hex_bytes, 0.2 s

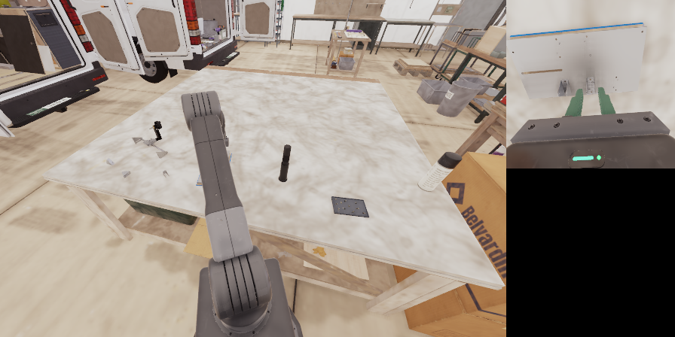R -169 667 812, 0 100 0, 4 0 100, 28. Base. Camera 736, 0 68 73, 100 0 0

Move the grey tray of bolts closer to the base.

8007FC7E3800800800BE6800800800
